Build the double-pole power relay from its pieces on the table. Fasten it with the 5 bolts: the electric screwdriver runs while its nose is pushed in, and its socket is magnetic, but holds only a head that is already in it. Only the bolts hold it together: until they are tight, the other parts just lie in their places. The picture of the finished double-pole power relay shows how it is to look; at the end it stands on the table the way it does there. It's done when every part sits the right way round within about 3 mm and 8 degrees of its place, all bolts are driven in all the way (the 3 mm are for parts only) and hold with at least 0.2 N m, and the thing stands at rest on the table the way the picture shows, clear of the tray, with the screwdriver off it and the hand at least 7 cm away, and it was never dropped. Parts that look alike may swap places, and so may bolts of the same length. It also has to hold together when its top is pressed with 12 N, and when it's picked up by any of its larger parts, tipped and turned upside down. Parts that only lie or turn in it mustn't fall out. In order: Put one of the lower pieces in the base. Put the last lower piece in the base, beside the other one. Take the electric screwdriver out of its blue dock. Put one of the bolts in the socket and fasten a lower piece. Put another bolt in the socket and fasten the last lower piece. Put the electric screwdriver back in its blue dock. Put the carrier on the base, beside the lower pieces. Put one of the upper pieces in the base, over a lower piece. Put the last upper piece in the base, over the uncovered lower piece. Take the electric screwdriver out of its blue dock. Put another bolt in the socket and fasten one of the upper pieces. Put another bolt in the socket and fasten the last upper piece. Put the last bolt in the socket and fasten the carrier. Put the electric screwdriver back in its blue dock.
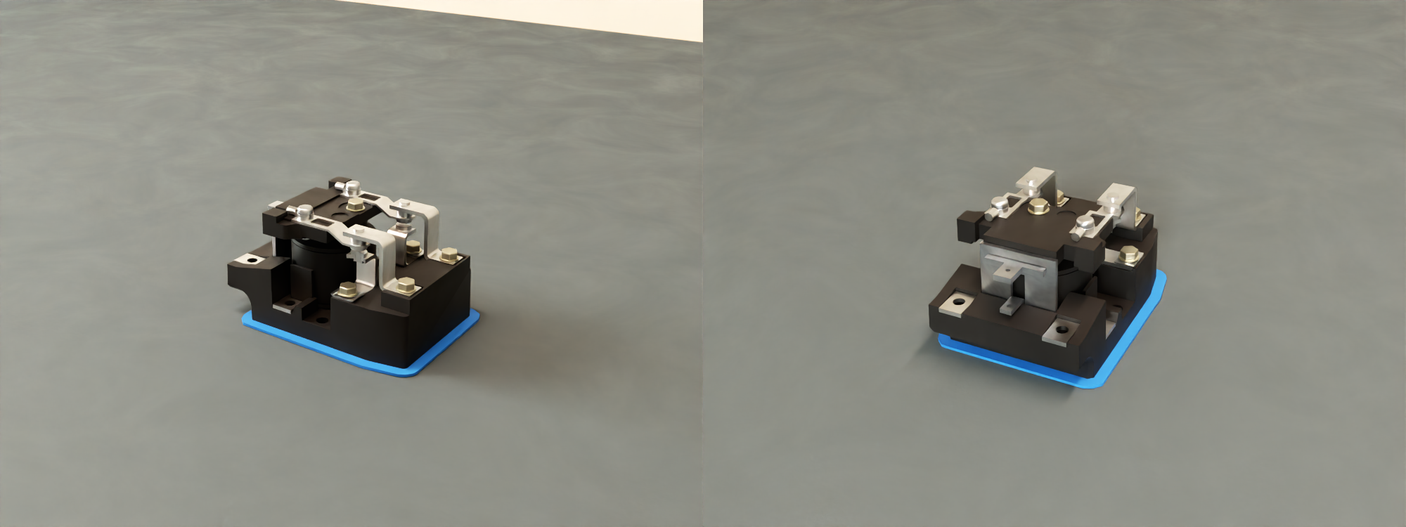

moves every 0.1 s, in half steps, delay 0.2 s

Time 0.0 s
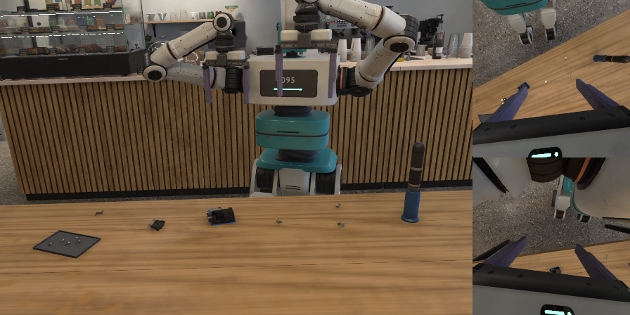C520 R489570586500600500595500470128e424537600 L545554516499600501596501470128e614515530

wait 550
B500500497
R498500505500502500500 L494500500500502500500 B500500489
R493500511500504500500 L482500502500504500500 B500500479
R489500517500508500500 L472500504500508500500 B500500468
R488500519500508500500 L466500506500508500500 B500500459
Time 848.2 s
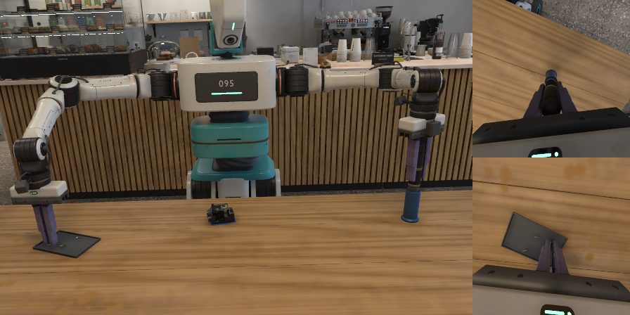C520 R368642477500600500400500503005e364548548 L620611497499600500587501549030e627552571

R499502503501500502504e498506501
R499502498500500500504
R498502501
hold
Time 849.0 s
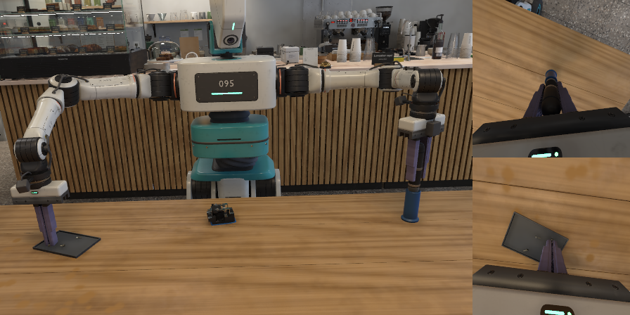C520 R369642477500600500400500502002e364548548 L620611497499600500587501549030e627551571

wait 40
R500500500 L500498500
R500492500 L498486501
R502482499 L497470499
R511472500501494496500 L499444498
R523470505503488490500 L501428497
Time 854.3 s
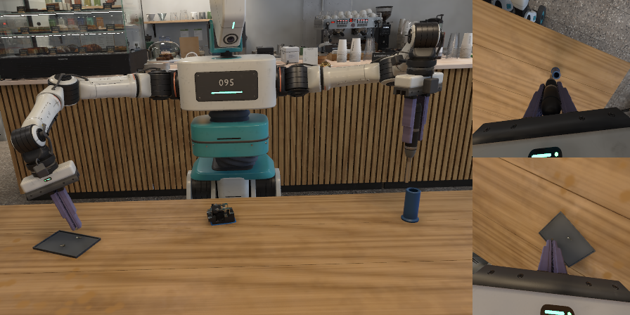C520 R389631480527596509410529467002e364548547 L612583496499600500587501549030e625544564

R574486512487468464500 L399498497e486482471
R574484512487468464500 L400496499
R570488513485470465500 L400498499
R572490513485470463500 L399502497
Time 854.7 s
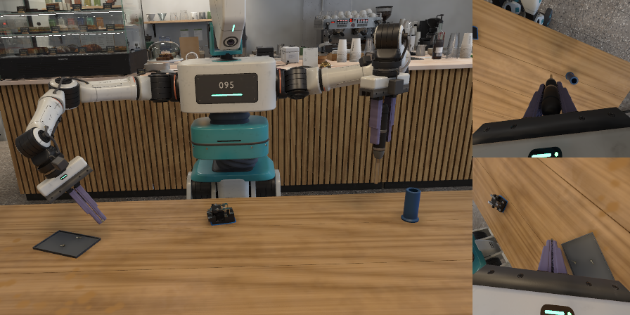C520 R406627483548587513433546442002e364550547 L590583495499600500587500549030e622541558

R574492512482472462500 L399498497
R574494512482472462500 L399496497
R572494513480472462500 L399498497e462472452
R570496511480474462500 L402500499
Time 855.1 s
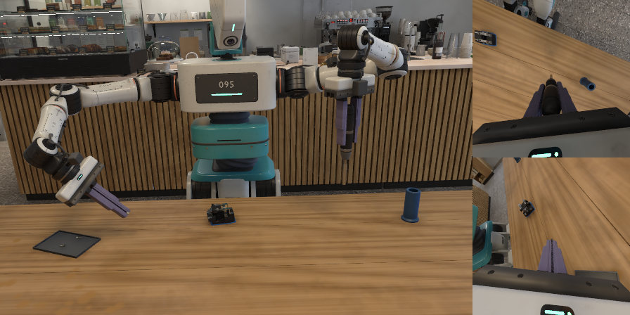C520 R423625486567572517463553424002e365556546 L568582495499600501587500549030e616536548

R569496514480476462500 L402500499
R569498514480476462500 L399500497
R570500513478476461500 L399498495e438474450
R569502516478478461500 L399498497
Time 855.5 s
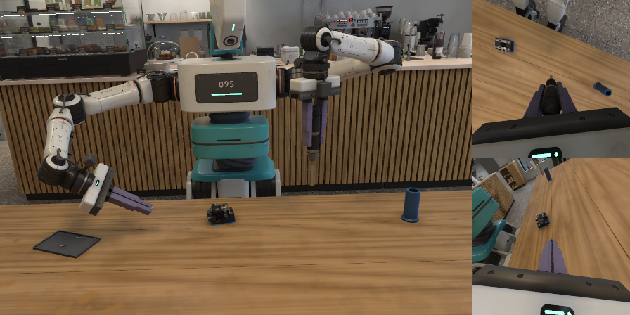C520 R439624489582553523495546412002e368563543 L546583495499600501587500549030e606530536

R565500515478482461500 L401498495
R562498512476486462500 L402500494
R556500510477490466500 L401500495e422482464
R549502508480494469500 L399496495
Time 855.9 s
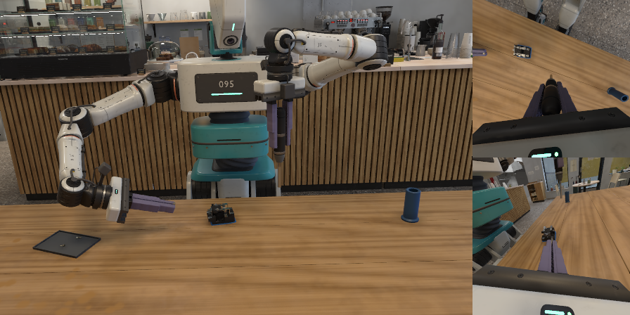C520 R454623492590532530522528406002e374573538 L523583494499600501587500549030e590525525

R541502507482496474500 L399494497
R531502504487498481500 L401496497
R524502502492498488500 L402498494
R515502501495500491500 L402498494e409494490
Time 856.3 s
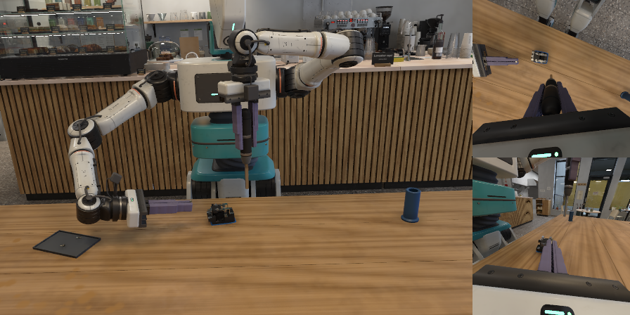C520 R465624494594515532531506405002e380582537 L500582493499600501587500549030e571522517

L407500495
R501500502 L416502498
L438508499
L461514499
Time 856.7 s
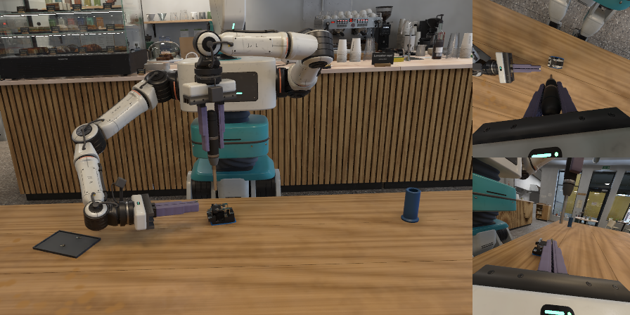C520 R469624494594509532532500405002e382585536 L479582492499600501587500549030e550522514

L483520500
L496520499
L500510500
hold
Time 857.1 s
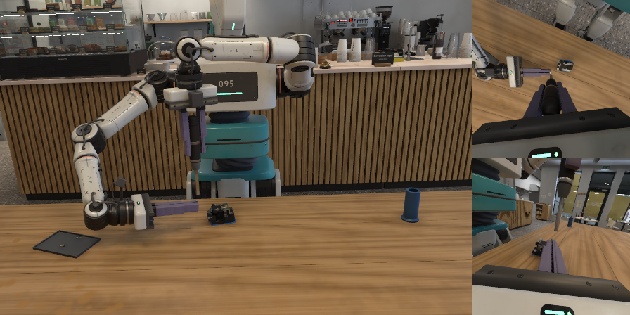C520 R469624494594509532532500405002e382585536 L469586492499600501587501549030e541524514

hold
L502498499
hold
hold
hold
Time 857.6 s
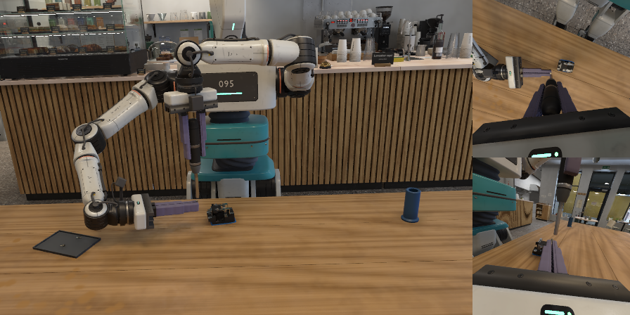C520 R469624494594509532532500405002e382585536 L469587492498600501587501549030e541525514

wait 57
L497502503
L494508506
L494510506
R500498500 L497508503e499498503
Re501494496 L498506501
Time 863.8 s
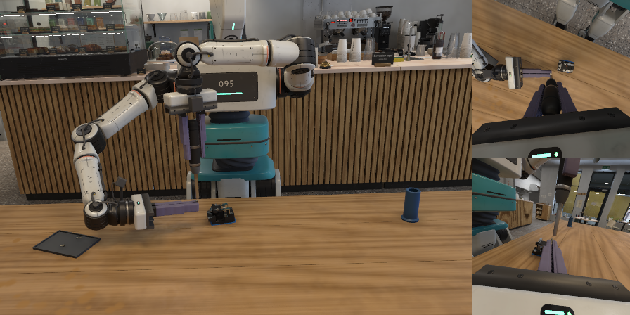C520 R469624494594509532532500405002e382585536 L468589492498600501587501549030e541525513

L498504501
hold
L500502500
hold
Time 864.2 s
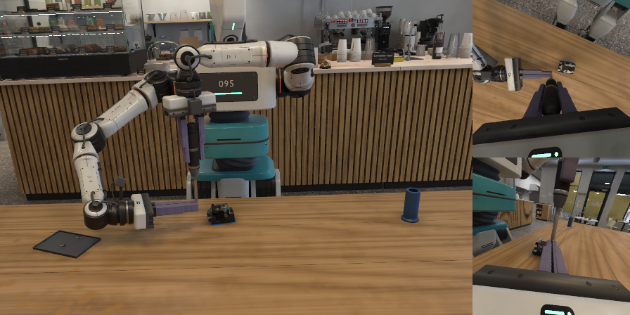C520 R468624494594510532532500405002e382584536 L468590493498600501587501549030e540525514

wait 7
L499498498
hold
L502500499
L504502501
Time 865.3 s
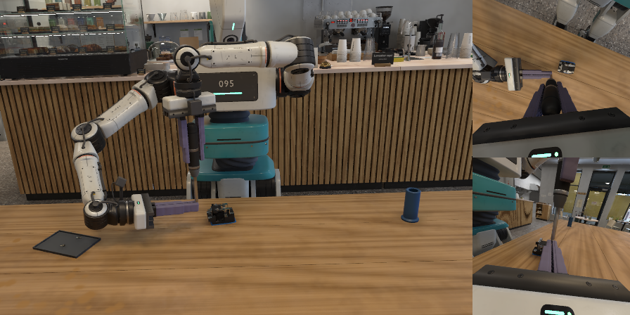C520 R469624494594510532532500405002e382584536 L468590493499600501587501549030e540525514

L505502502
L501500504
L498500505
L497500503
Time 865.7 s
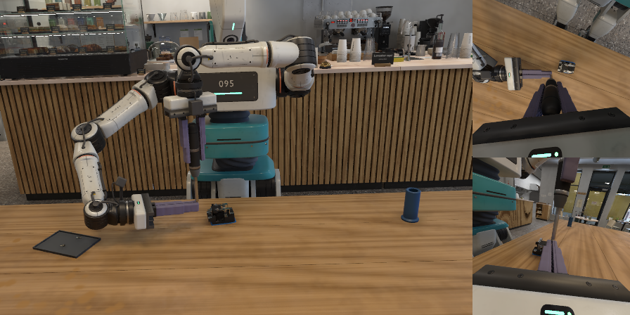C520 R469624494594510532532500405002e382584536 L468591493498600501587501549030e541525513

L496500501
L496500499
L497500497
L499500498
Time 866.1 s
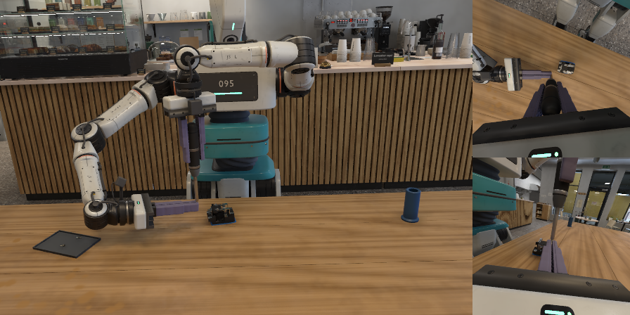C520 R469624494594510532532500405002e382584536 L468590493499600501587501549030e540525513

L502500499
L503500501
L501502502
L500504500
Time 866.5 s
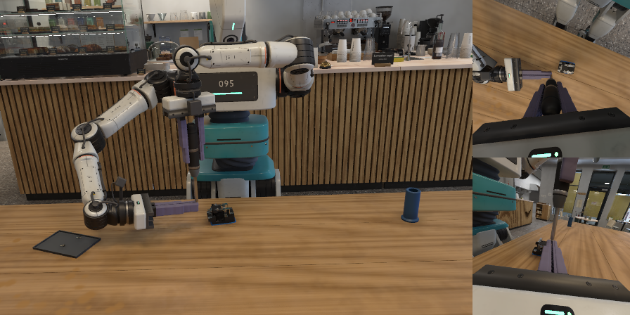C520 R469624494594510532532500405002e382584536 L468591493499600501587501549030e540525513

L502506499
L502506499
L500506500
L500506500
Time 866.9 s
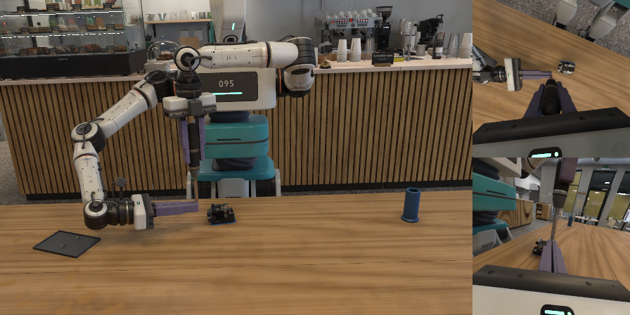C520 R469624494594510532532500405002e382584536 L468591493498600501587501549030e541526513

L500508500
L499508498
L499508498
L500508500
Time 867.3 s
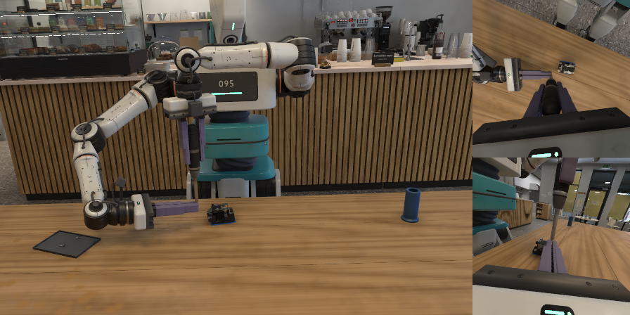C520 R469624494594510532532500405001e382584536 L468592493498600501587501549030e541526513

L500508500
hold
L500506500
hold
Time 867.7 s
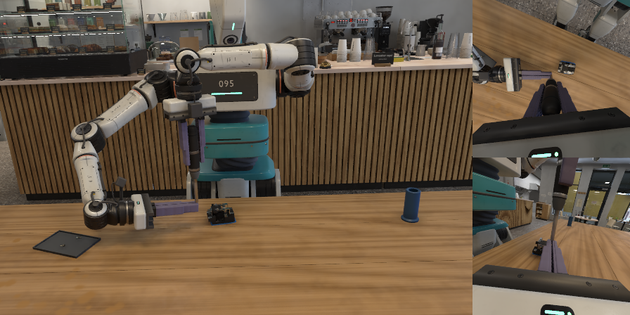C520 R468624494594510532532500405002e382584536 L468592493498600501587501549030e541526513

hold
L500500500
L500492500
L500492500
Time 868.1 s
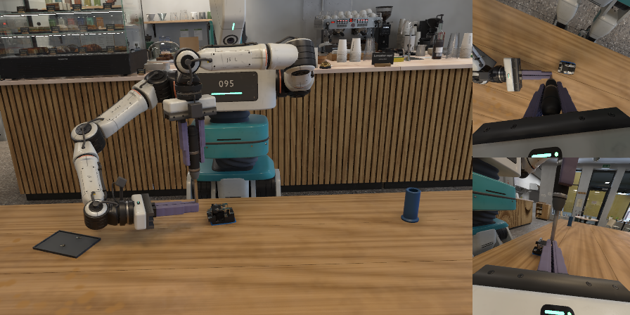C520 R469624494594510532532500405002e382584536 L468592493498600501587501549030e541526513

hold
hold
hold
hold
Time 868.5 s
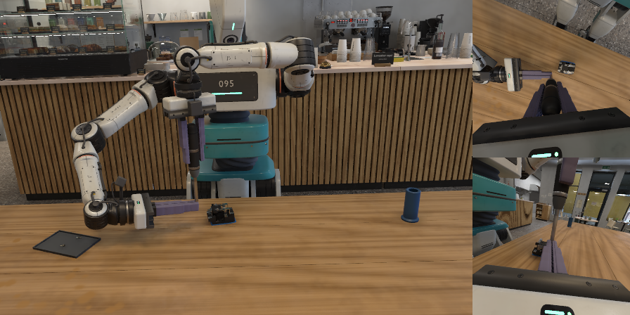C520 R469624494594509532532500405001e382584536 L468591493498600501587501549030e540526513

hold
hold
hold
hold
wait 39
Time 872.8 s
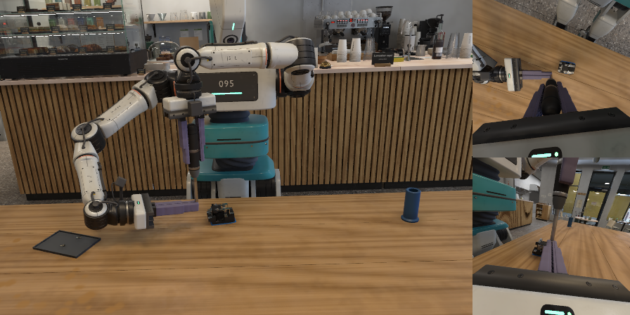C520 R469624494594509532532500405001e382584536 L468591493498600501587501549030e540526513

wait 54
R500500500500500500514
R500500500500500500508
hold
hold
hold
hold
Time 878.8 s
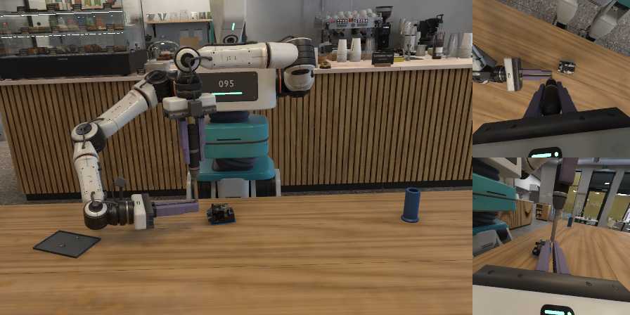C520 R469624494594509532532500405008e382584536 L468591493498600501587501549030e540526513

R498502501 L501496502
R490502497 L501488502
R478502493501500504500 L501480502
R467500490511500513500 L508476506
R459500491523504522500 L521482516
R457498492530508532500 L538498529
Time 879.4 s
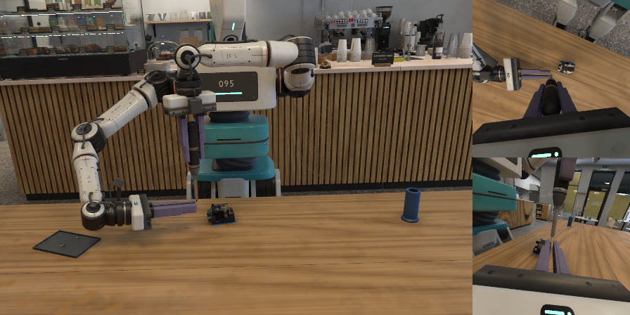C520 R466624494594510532532501405008e382584536 L468589493498600501587501549030e541525514

R454498495537510540500 L550512540e560492502
R454498497539512544500 L560518544
R453498498539516544500 L563520546
R453496498538520542500 L560522543
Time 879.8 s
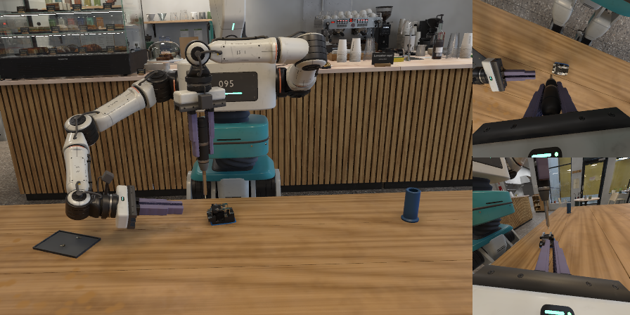C520 R457624492592525531523529407008e376576537 L475589499498600500587502549030e550523514

R453496498537524540500e476448515 L549526538
R454498495535528539500 L534530524
R453498493533534539500 L518532515
R452500496530536538500 L508528506
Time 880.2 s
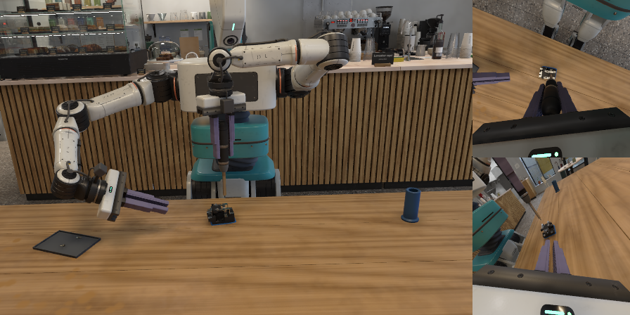C520 R446623491585545528496559419008e370565540 L488594508498600500587502549030e564524515

R450500496530536536500 L503520501
R451502494530538536500 L500508500
R451504494527540535500
R451506494525542536500
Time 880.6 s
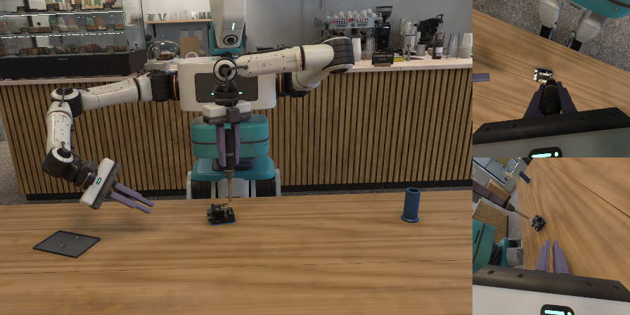C520 R435624490576563519457569441008e365557546 L491601510498600501587501549030e566526514

R449508493525544536500
R449510493525544534500
R447510495523544534500
R446510496523544534500e501472504
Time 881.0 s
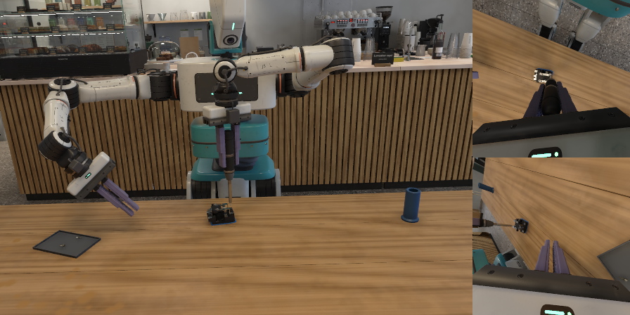C520 R424625488561579511425561475008e362550551 L491601510498600501587501549030e566527514

R447510495522546533500 Le501496502
R447512495520546533500
R448514497518546534500e502492495
R447514495514548533500
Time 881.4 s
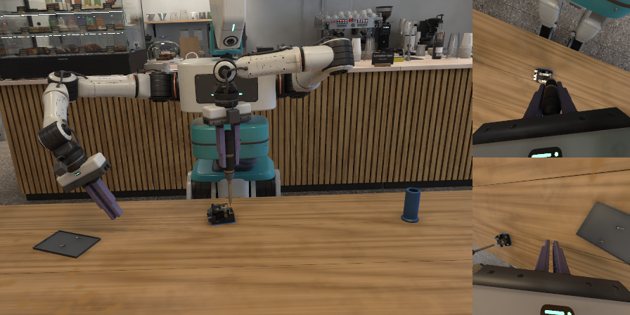C520 R412628487542590508410541513008e362545552 L491601510498600501587501549030e566527514

R447514493509550533500
R449512495504552530500e498506505
R449512495501552527500
R454512495498546524500
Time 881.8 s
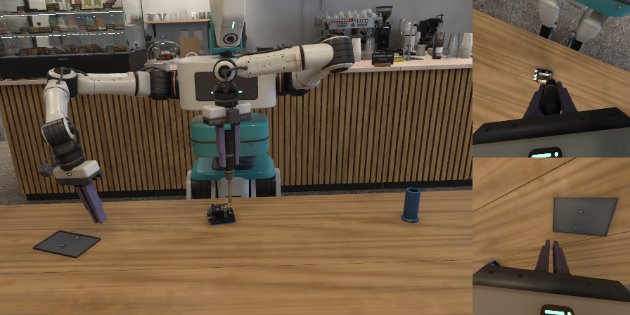C520 R400631486521598506415515550008e363543551 L491601510498600501587501549030e566526514

R464508494497536520500
R476506498496526514500
R485504499496516508500
R492502501499508504500
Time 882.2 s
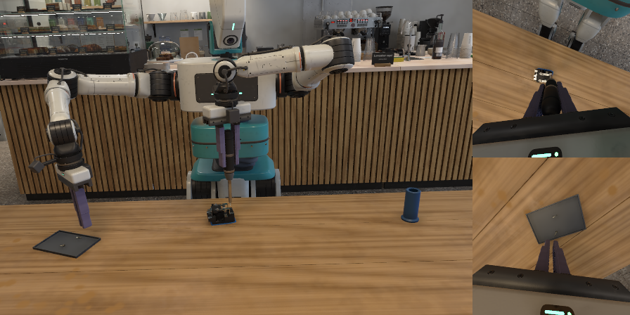C520 R389633485504600501436502576008e362544552 L491601510498600501587501549030e566526514

hold
hold
hold
hold
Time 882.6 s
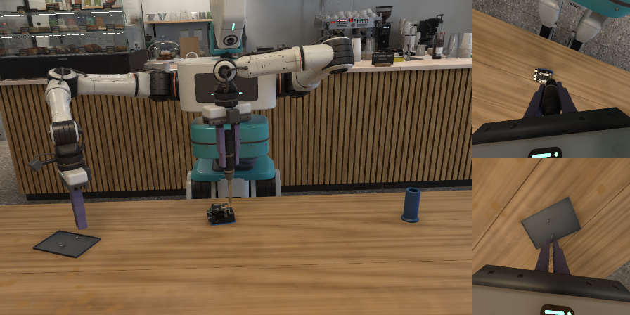C520 R387634485500600500442500581008e362543552 L491601510498600501587501549030e566526514

hold
hold
hold
hold
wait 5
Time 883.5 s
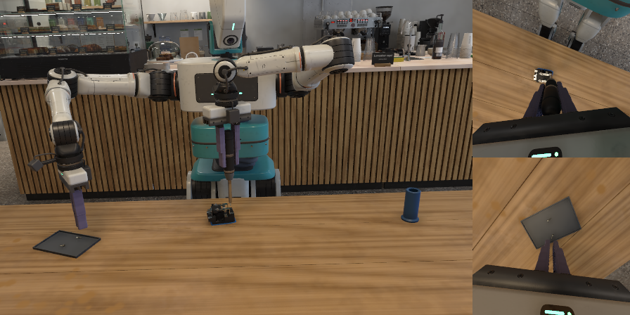C520 R387634485500600500442500581008e362543552 L491601510498600501587501549030e566526514

hold
hold
hold
hold
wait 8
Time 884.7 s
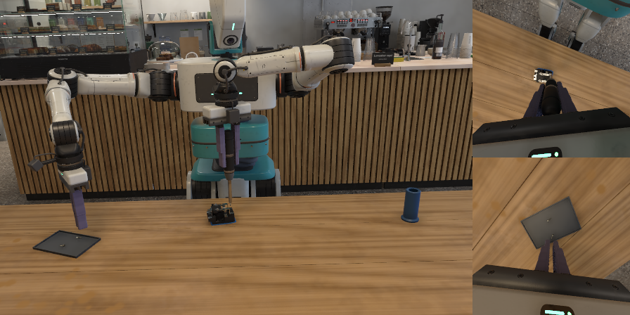C520 R387634485500600500442500581008e362543552 L491601510498600501587501549030e566526514

hold
hold
hold
hold
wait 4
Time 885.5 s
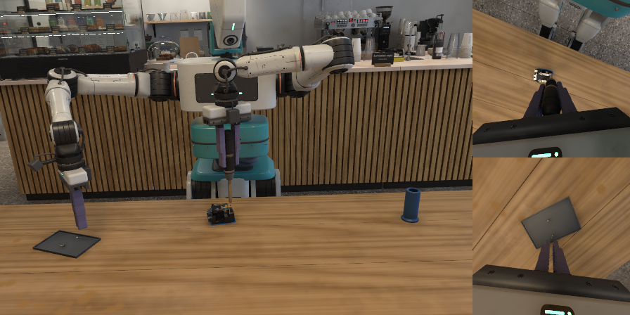C520 R387634485500600500442500581008e362543552 L491601510498600501587501549030e566526514

hold
hold
hold
hold
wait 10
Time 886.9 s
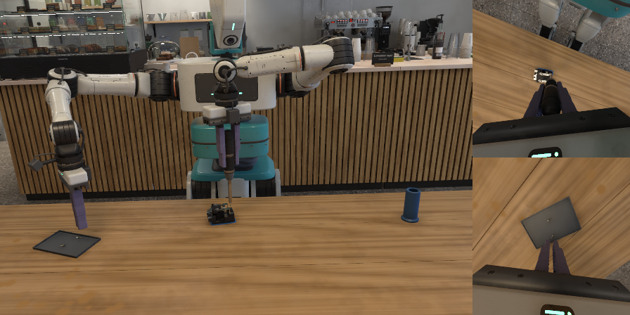C520 R387634485500600500442500581008e362543552 L491601510498600501587501549030e566526514

hold
hold
hold
hold
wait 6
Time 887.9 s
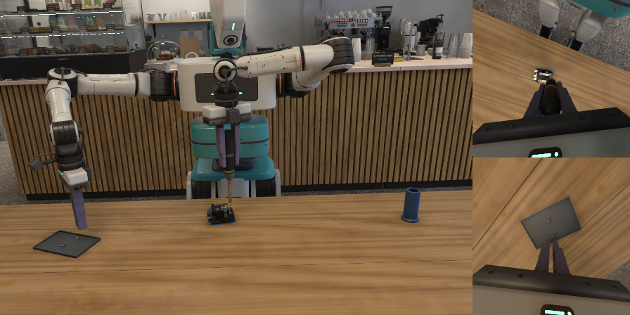C520 R387634485500600500442500581008e362543552 L491601510498600501587501549030e566526514

hold
hold
hold
hold
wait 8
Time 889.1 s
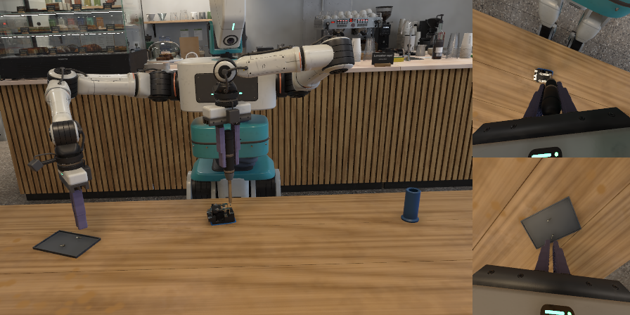C520 R387634485500600500442500581008e362543552 L491601510498600501587501549030e566526514

hold
hold
hold
hold
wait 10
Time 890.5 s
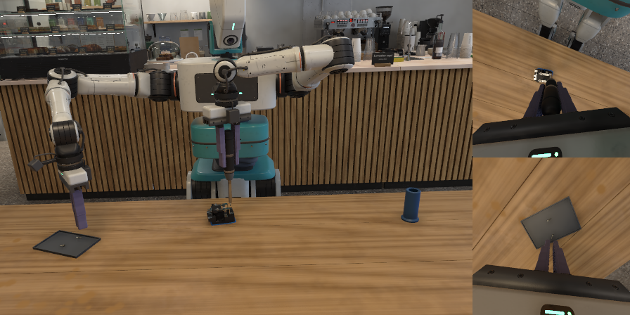C520 R387634485500600500442500581008e362543552 L491601510498600501587501549030e566526514

hold
hold
hold
hold
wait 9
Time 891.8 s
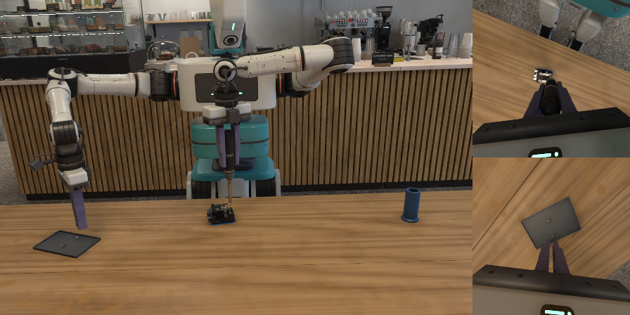C520 R387634485500600500442500581008e362543552 L491601510498600501587501549030e566526514

hold
hold
hold
hold
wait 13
